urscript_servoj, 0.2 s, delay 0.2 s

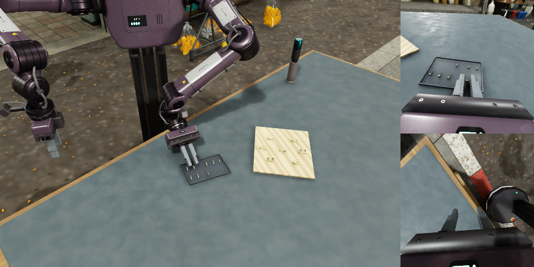R joints 112 54 -122 94 -75 12 38, 504 -332 155, 0 0 -100, -100 0 0, 44. L joints 72 15 -119 94 -53 -80 -4, 524 70 19, 85 17 -50, 20 -98 0, 13. Torso joints 707. Base. Camera 1271 -79 772, -75 18 -64, 24 97 -1
servoj([1.9542, 0.9446, -2.1366, 1.6330, -1.3021, 0.2039, 0.6550]) # right
rq_move(153) # right
servoj([1.2604, 0.2630, -2.0795, 1.6398, -0.9319, -1.3881, -0.0677]) # left
rq_move(225) # left
set_torso([0.707])
set_base([0.000, 0.000, 0.0000])

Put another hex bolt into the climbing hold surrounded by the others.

servoj([1.9537, 0.9434, -2.1366, 1.6315, -1.3020, 0.2045, 0.6548]) # right
servoj([1.2638, 0.2572, -2.0920, 1.6338, -0.9219, -1.3812, -0.0657]) # left
set_base([0.000, 0.000, -0.0003])
